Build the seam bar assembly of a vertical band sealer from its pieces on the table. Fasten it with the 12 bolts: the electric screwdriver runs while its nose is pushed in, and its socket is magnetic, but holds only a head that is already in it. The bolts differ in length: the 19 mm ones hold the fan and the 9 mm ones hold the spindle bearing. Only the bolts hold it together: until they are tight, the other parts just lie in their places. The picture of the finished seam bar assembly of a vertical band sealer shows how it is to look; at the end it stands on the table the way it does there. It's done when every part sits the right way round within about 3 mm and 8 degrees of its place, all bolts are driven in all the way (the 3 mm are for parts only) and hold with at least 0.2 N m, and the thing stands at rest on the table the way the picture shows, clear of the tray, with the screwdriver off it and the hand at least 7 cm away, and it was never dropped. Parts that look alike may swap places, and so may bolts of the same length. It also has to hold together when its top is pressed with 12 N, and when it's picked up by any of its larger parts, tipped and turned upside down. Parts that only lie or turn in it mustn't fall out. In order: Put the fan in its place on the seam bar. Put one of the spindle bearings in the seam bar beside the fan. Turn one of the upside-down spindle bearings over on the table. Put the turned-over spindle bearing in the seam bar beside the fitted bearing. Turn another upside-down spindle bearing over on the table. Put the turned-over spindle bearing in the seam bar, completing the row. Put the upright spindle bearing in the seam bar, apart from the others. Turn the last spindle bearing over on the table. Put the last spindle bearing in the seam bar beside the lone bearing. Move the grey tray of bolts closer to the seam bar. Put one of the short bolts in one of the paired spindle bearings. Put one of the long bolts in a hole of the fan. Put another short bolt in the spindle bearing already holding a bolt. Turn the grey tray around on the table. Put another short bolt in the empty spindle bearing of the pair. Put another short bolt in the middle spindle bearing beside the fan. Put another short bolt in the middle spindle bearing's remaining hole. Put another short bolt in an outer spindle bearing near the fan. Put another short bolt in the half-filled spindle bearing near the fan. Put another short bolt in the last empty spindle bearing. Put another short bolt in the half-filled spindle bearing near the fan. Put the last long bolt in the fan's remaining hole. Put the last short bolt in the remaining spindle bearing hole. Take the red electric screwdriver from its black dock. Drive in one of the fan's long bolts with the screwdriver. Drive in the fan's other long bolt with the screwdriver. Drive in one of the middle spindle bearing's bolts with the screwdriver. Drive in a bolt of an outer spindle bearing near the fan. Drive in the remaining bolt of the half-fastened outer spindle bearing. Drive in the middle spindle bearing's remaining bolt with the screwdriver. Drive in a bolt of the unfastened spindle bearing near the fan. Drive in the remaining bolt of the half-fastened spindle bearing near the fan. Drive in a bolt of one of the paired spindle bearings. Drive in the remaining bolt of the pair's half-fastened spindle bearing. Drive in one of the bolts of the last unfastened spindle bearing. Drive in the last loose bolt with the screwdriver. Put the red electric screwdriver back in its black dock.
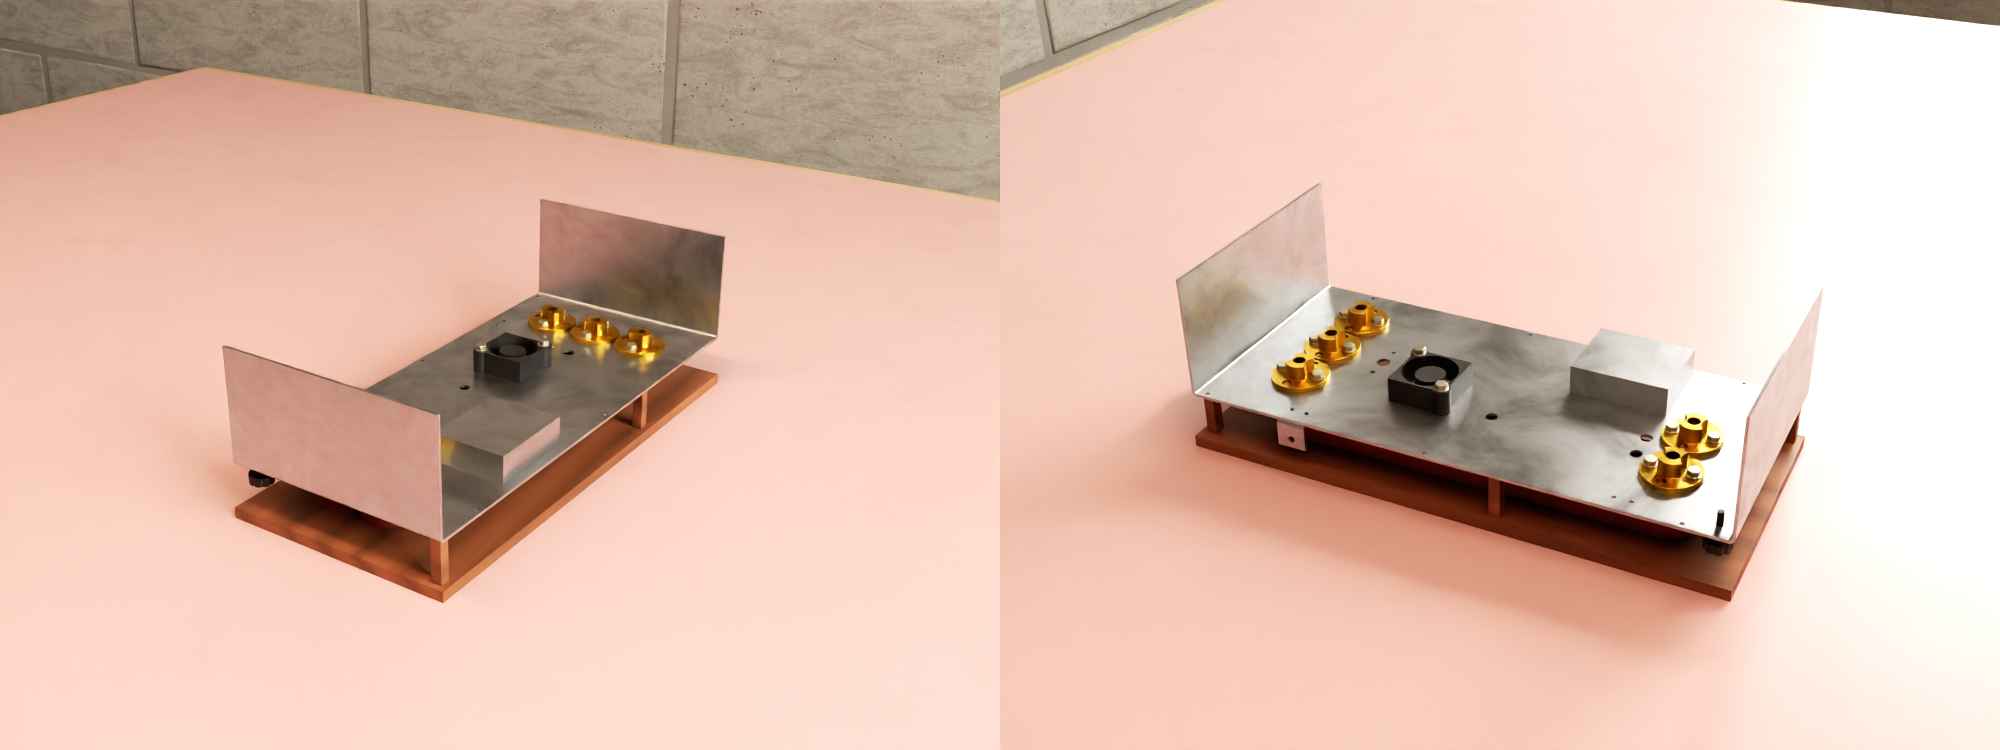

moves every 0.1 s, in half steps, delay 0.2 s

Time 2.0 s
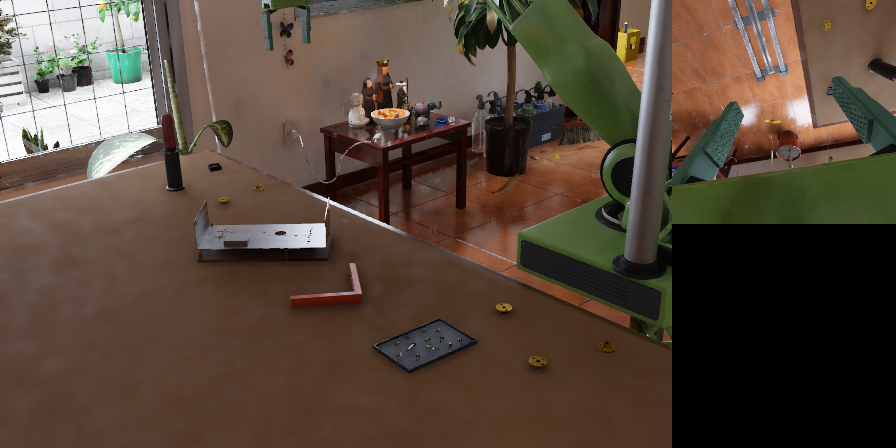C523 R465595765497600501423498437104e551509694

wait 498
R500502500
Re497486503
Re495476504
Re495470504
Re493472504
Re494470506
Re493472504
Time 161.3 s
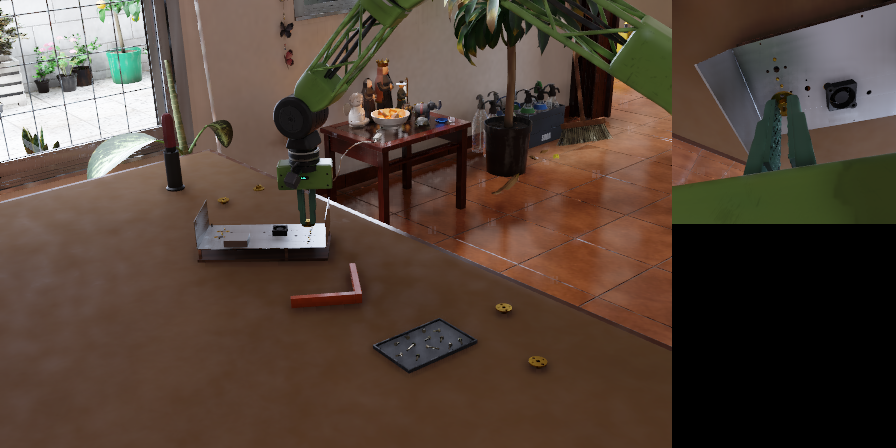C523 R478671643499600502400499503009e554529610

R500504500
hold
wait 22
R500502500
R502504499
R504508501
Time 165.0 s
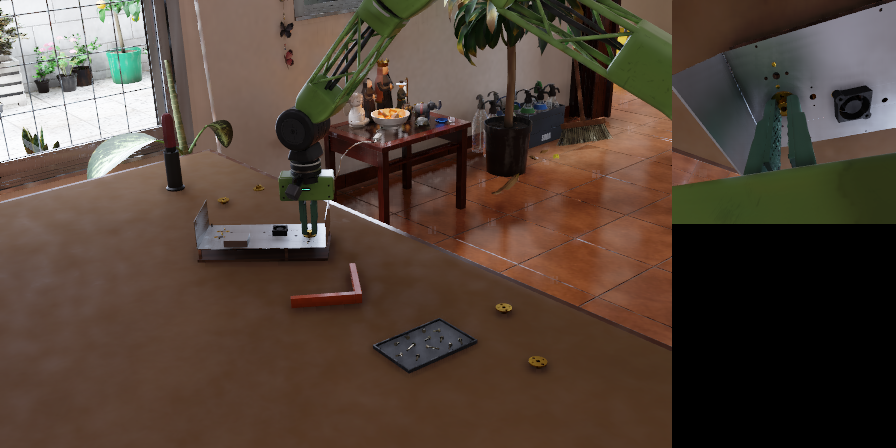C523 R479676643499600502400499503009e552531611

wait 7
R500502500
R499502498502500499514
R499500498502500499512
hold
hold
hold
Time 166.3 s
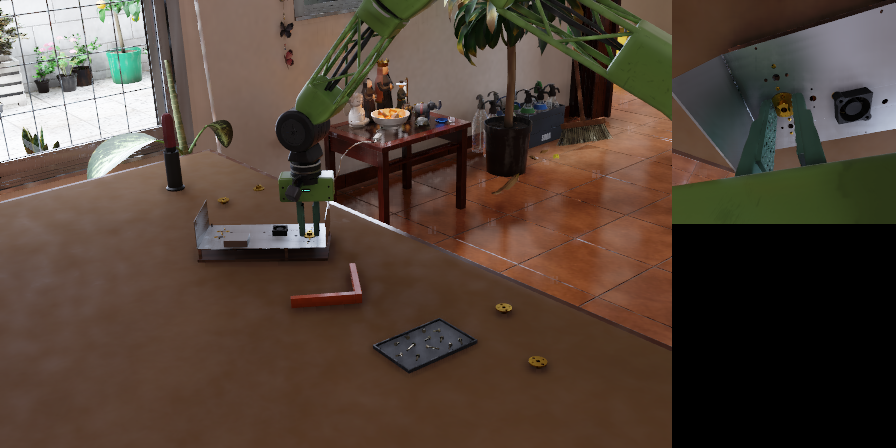C523 R479676642499600503400499503022e552531611

hold
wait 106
R500496500
R501490502
R501484502
R500474500
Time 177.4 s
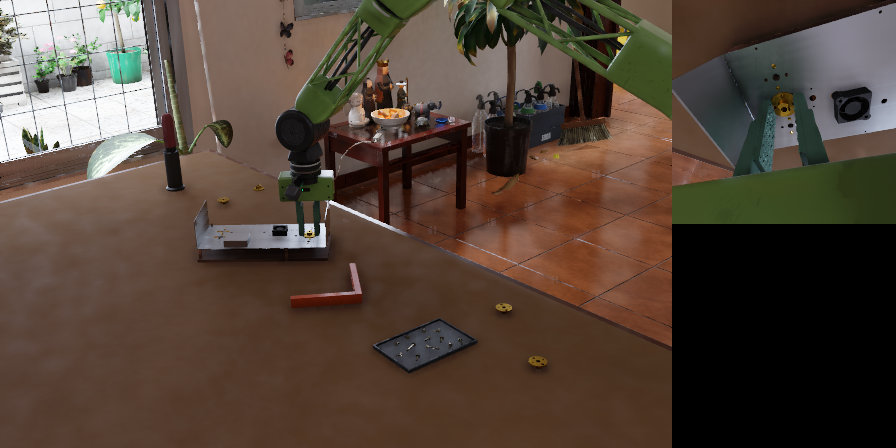C523 R479675642499600503400499504021e552531611

R500460500
R502446499
R503438501
R500436500
R498442501
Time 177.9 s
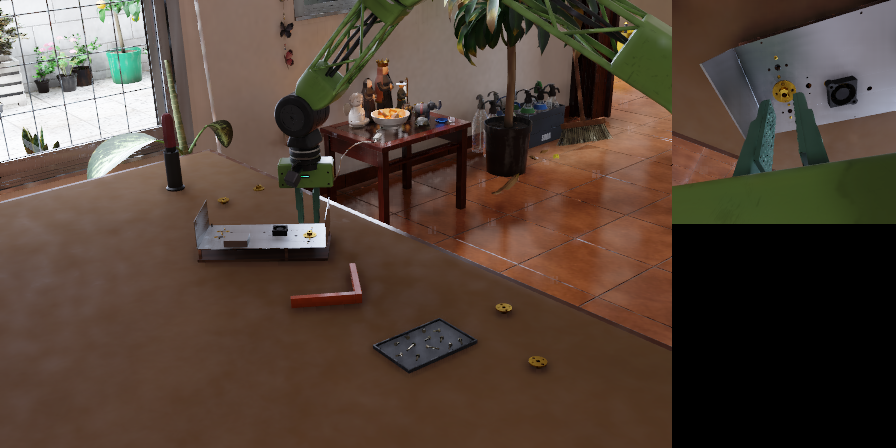C523 R479665643499600503400499504021e557524609

R498456501
R498474501
R498488501
hold
hold
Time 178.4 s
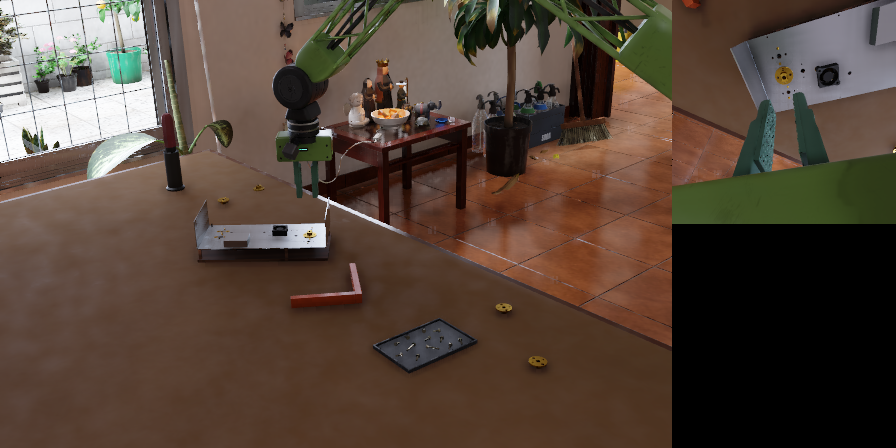C523 R478653643499600503400499503021e560518608

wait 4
B495502501
B485506502
R501498497 B472512504
B461517506
B452520507
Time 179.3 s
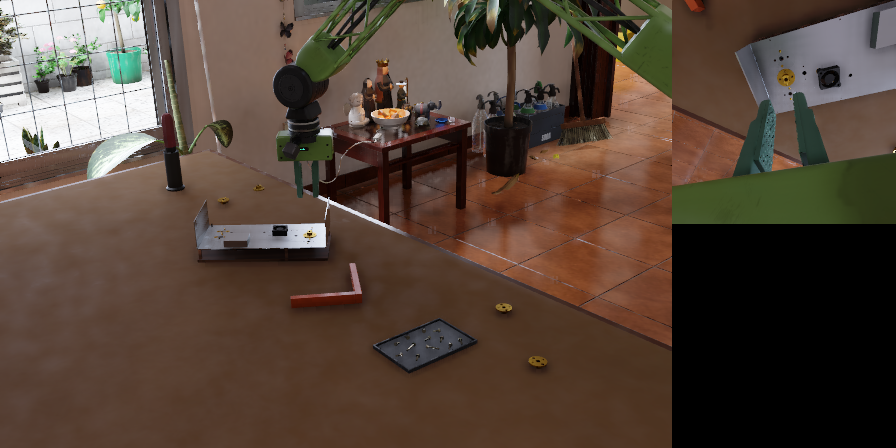C523 R480654640499600503400499503021e561518605

B445523508
B442525508
B442526508
B444525508
B449523508
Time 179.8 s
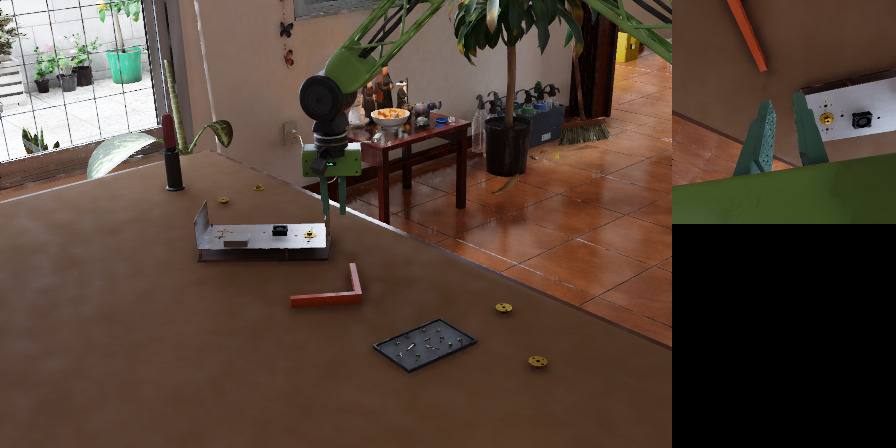C523 R495653612499600503400499501021e577518580

B457520507
B467516505
B479510503
B491504501
hold
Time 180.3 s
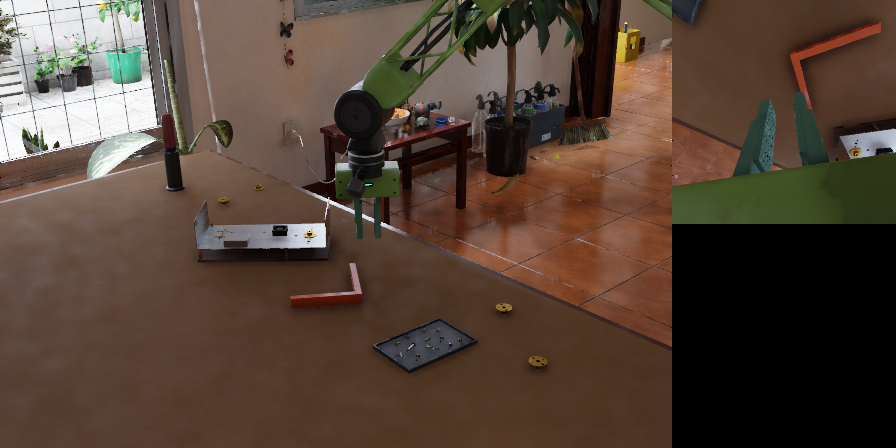C523 R510653585499600503400499498021e593518554

hold
hold
hold
hold
hold
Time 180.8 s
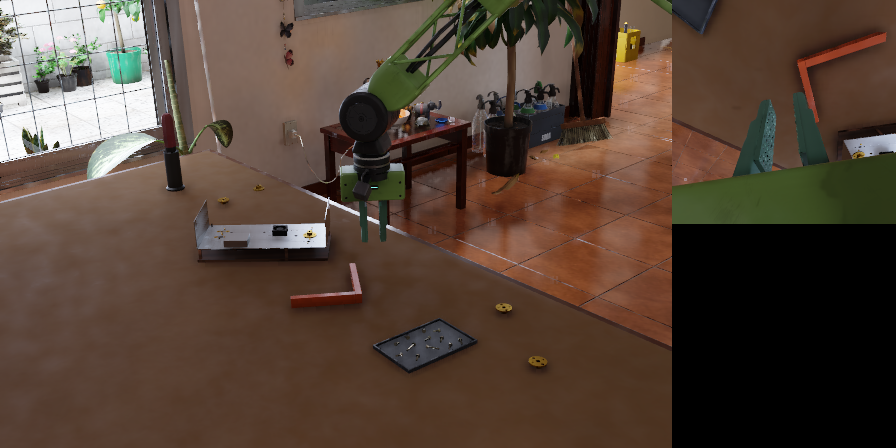C523 R511653582499600503400499498021e594518552

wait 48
R500500500500500500521
R500498500
R500494500
R500490500
R504490501498500501500
R511488496494500500500
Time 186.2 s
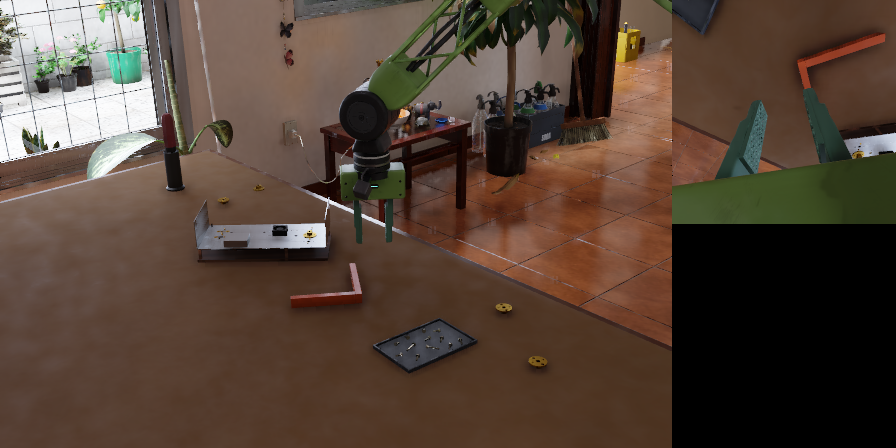C523 R511652582499600503400499498043e595518552

R523488492487498500500
R533492486481496500500
R545498484474496498500
R556504483470496498500
R561506481465496497500
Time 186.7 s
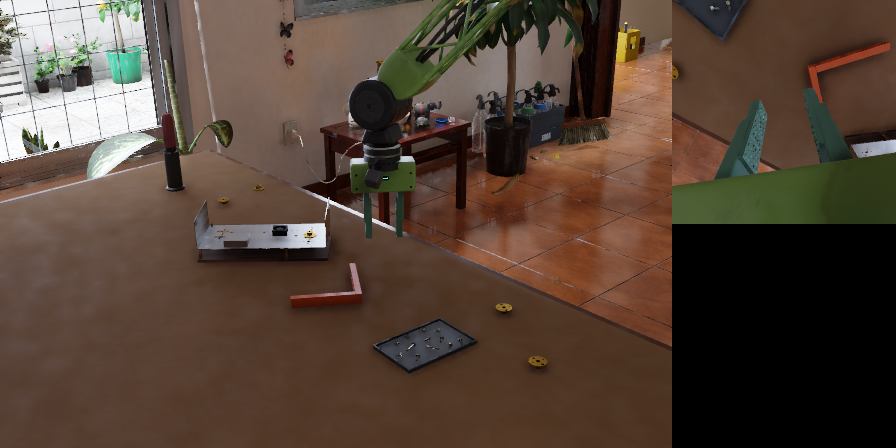C523 R518650580499599490400499496042e599514555

R564510478463496498500
R564514478463496498500
R564516478463496498500
R564518478463496496500
R562520479463496496500
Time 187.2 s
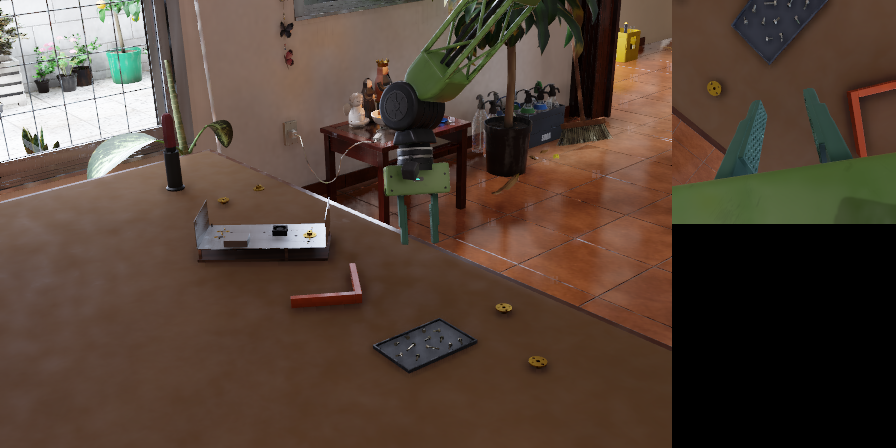C523 R535653575501591460400498493042e604514566

R562524479463496496500
R565526480463496496500
R565526480463496496500
R565528480463494496500
R563534481462494494500
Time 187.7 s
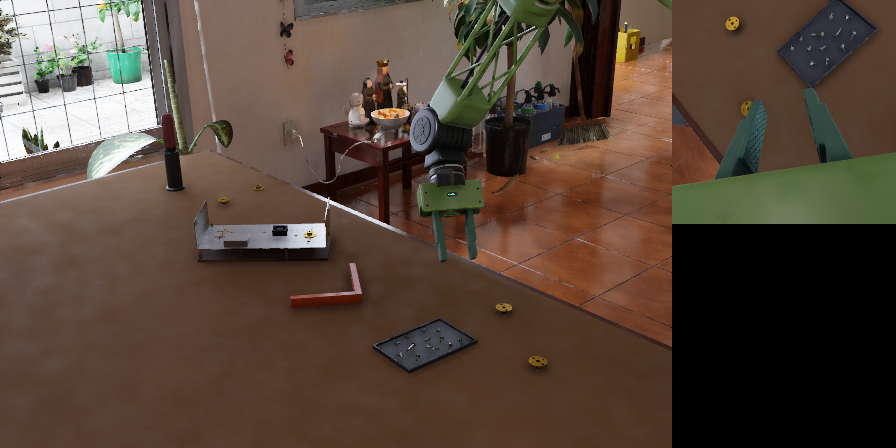C523 R551659570505573432401498490042e604522578

R559536482464496493500
R552536484468496494500
R540534488475496496500
R529532492480498498500
R520526495487498498500
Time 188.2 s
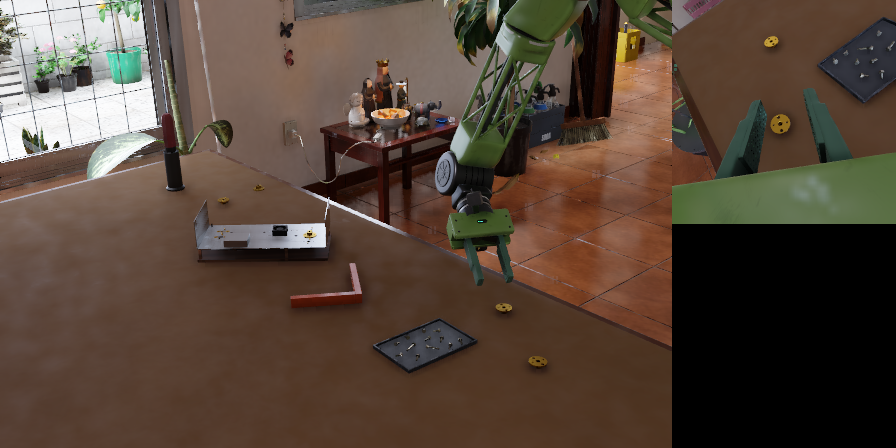C523 R565669566511550414401498487042e601537590

R509520497493498498500
R504514499
R502506499
hold
hold
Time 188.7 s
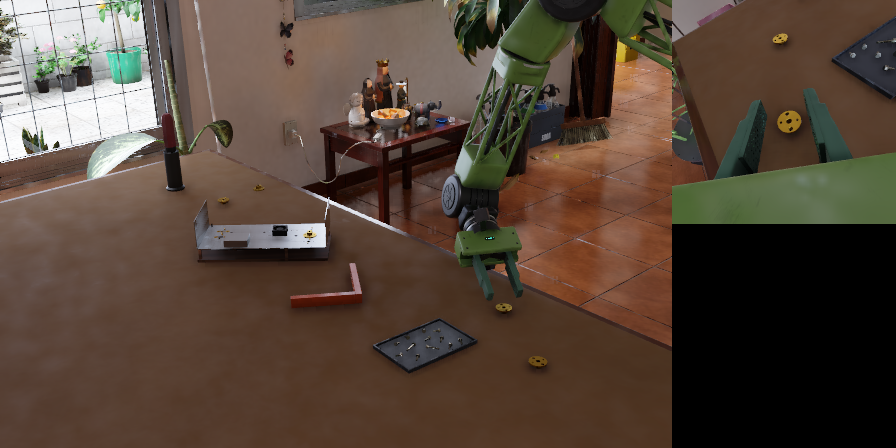C523 R568673565512545411401498486042e599543593

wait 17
R500502500500500500497
R500504500
R500508500
R501514502
R501518502
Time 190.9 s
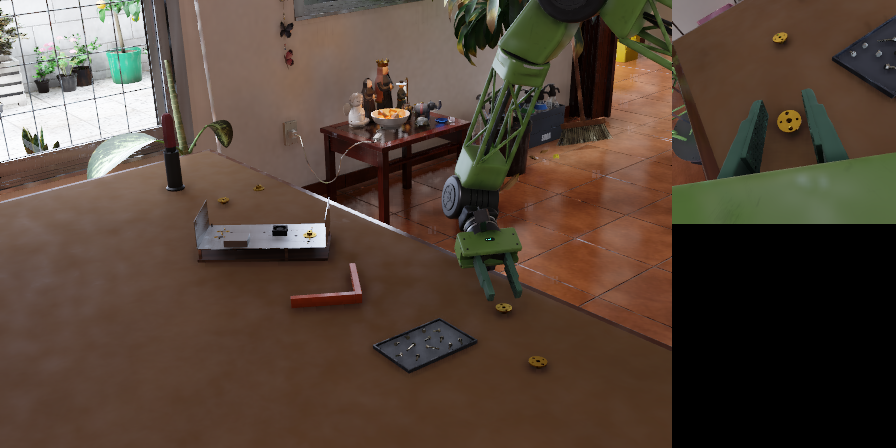C523 R568674565512545411401498486039e599544593

R500518500
R500518500
R500514500
R500512500
R500508500
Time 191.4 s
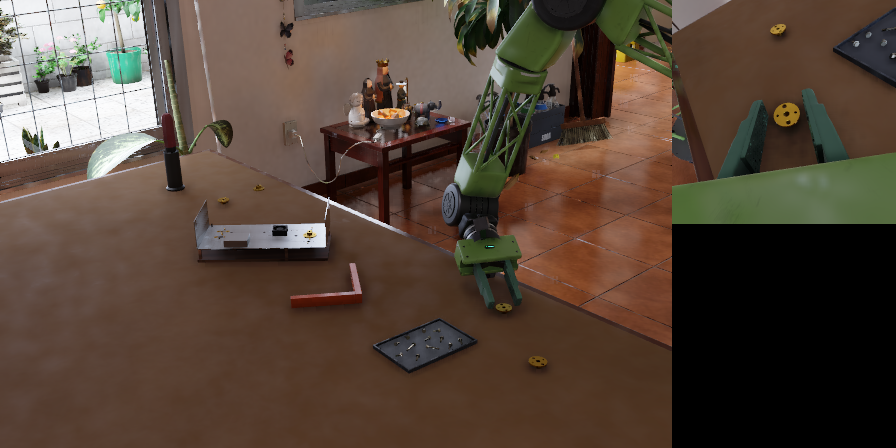C523 R568678565512545411401498486039e597547594

R500506500
R500502500500500500488
hold
hold
hold
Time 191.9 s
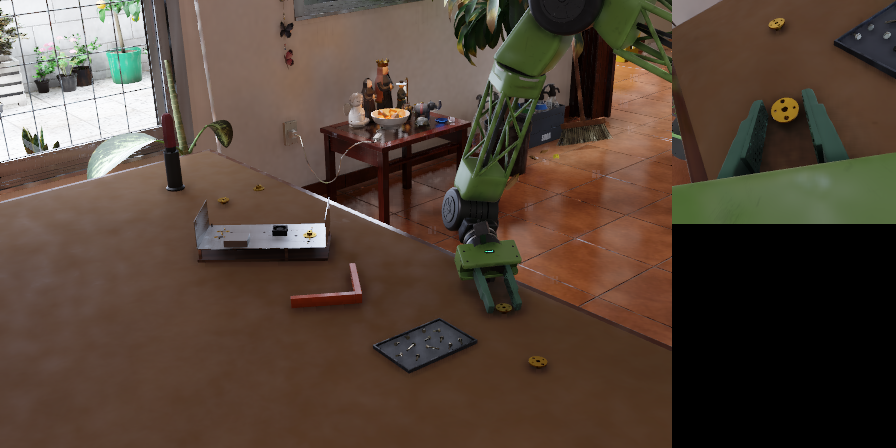C523 R568680565512545411401498486029e597548594

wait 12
R500498500
R500494500
R500492500502500499500
R500488500506502500500
R498486501511502502500
R499484503518502504500
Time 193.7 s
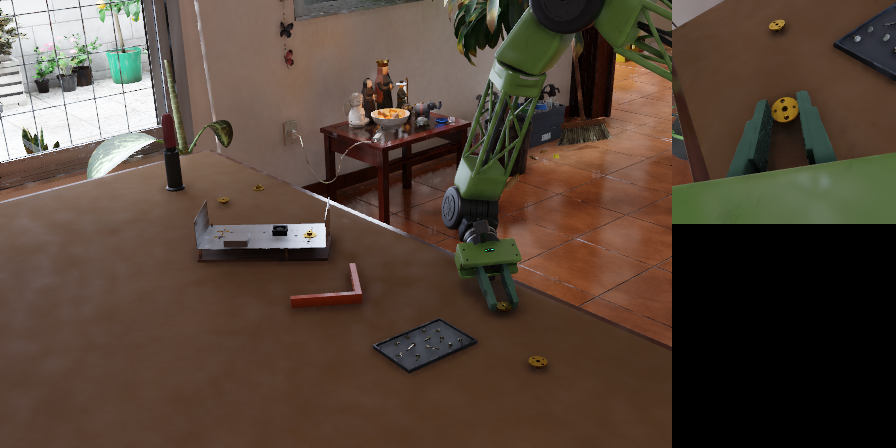C523 R568679565512546412401499486029e598546593

R497488503525504504500
R496488506531506504500
R496490506535506505500
R496490508537504504500
R496492508537504504500
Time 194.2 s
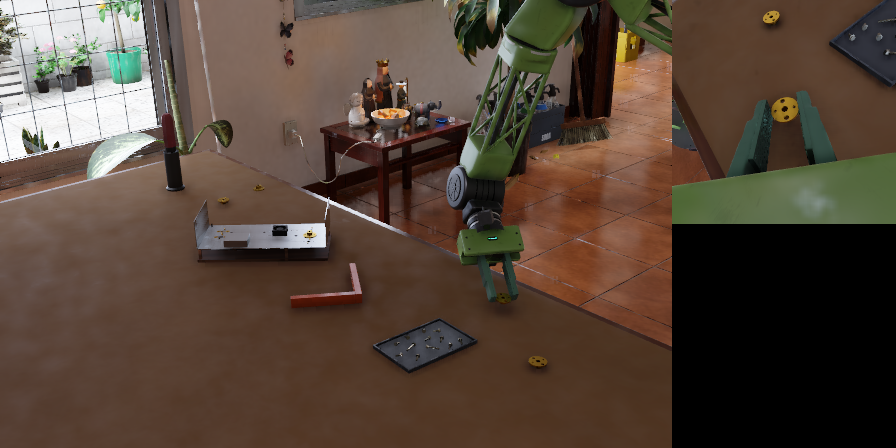C523 R568675566507563423401498489029e603531586

R494494508537506504500
R494494508539506504500
R494496508539506502500
R496498508539506502500
R495498510537506502500
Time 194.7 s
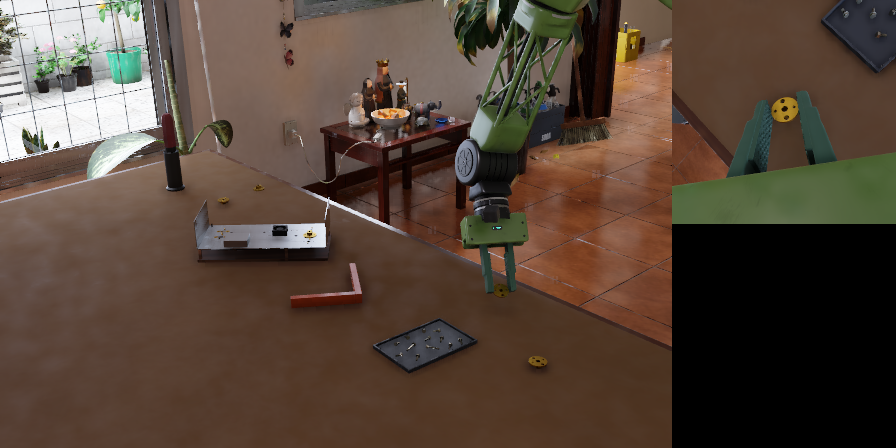C523 R567673567502586449400498494029e607516574

R496496512537504502500
R496500512538504500500
R495502510538506500500
R495502510536506500500
R495506510532504500500
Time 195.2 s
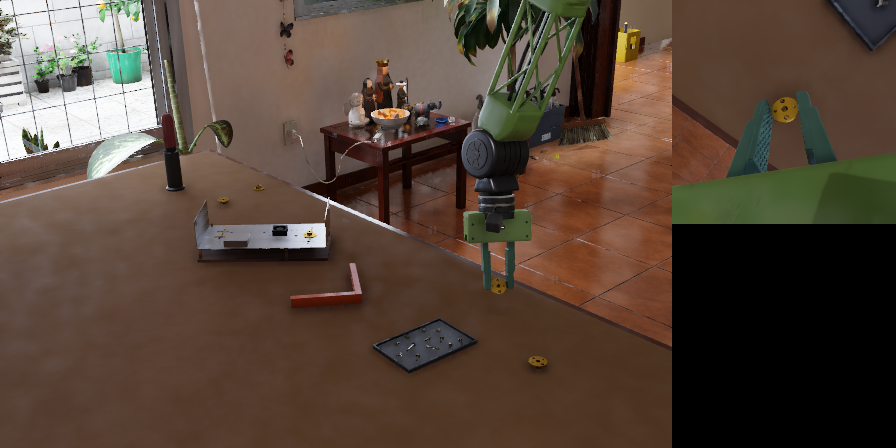C523 R566673570499598480400499498029e608507561

R494506508529504499500
R496504506525504500500
R498504505522502501500
R500504506519502500500
R498504505520502497500
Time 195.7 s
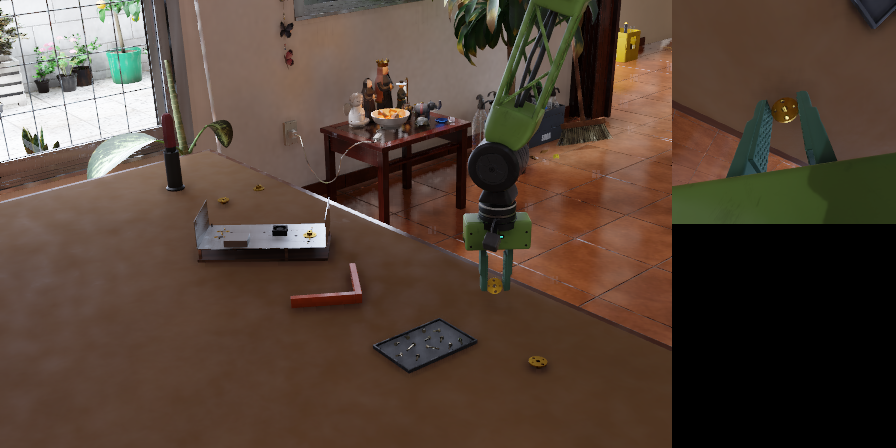C523 R564674571499600506400499502029e605506552

R498504505521504499500
R498506507521504499500
R498506507521504499500
R498506507521504499500
R498508507525504498500
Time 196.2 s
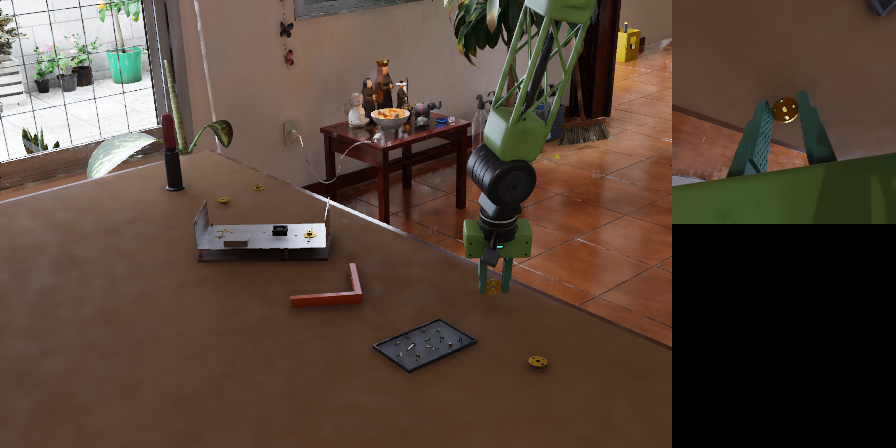C523 R564675573500597524400499504029e601508546

R497508510531504498500
R494512508533504497500
R496512506533504497500
R498514505527504497500
R498512505521504499500
